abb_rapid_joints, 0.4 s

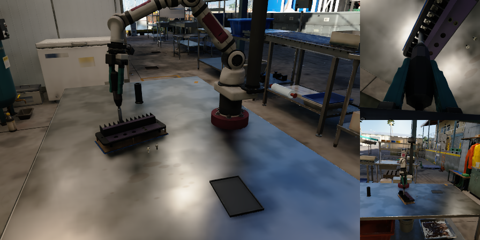R joints 5 33 80 -10 69 -68, 492 -8 204, 15 12 -98, -65 76 0, 33. Camera 518 965 480, -25 -88 -40, -96 29 -2
MoveAbsJ [4.6,32.9,80.4,-10.4,69.3,-67.9], vmax, fine, tool0;
g_MoveTo 32.9;

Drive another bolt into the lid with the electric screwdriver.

MoveAbsJ [4.6,31.8,75.2,-13.5,76.9,-69.5], vmax, fine, tool0;
g_MoveTo 0.1;
